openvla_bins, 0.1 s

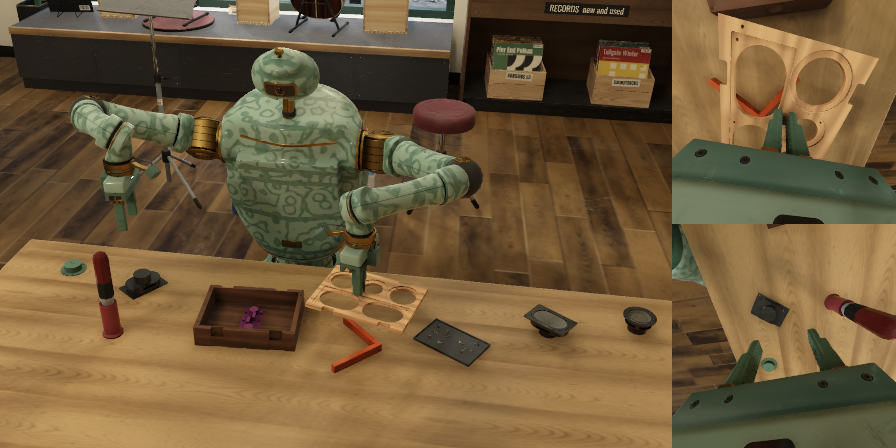R -488 -14 1741, -1 87 50, -6 50 -87, 64. L 52 144 1677, 0 86 50, 41 -46 79, 7. Base. Camera 1089, 1 -87 -50

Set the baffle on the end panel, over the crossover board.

129 132 140 128 123 125 149 113 122 135 128 124 125 0 128 128 128
